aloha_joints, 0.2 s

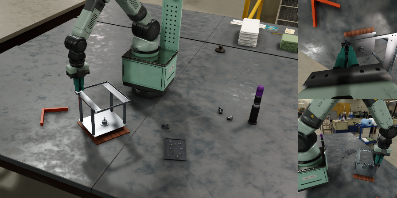R joints 17 35 1 105 0 40 -75, 458 -166 210, 0 0 -100, -85 53 1, 11. Camera 1627 648 1026, -79 -31 -53, -39 92 4
[0.298, 0.616, 0.011, 1.825, -0.006, 0.703, -1.303, 0.12]

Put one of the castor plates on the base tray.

[0.298, 0.618, 0.011, 1.826, -0.006, 0.699, -1.303, 0.00]
